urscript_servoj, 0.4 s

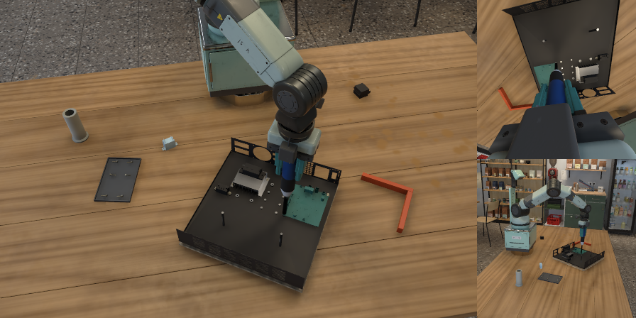R joints 28 54 52 95 -49 57 73, 516 15 195, -1 0 -100, -53 -85 1, 33. Camera 1050 -164 892, -64 8 -76, 15 99 -2
servoj([0.4947, 0.9413, 0.9032, 1.6618, -0.8590, 0.9900, 1.2790])
rq_move(167)

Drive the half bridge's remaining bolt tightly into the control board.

servoj([0.5016, 0.9523, 0.9118, 1.6629, -0.8739, 0.9924, 1.2866])
rq_move(253)
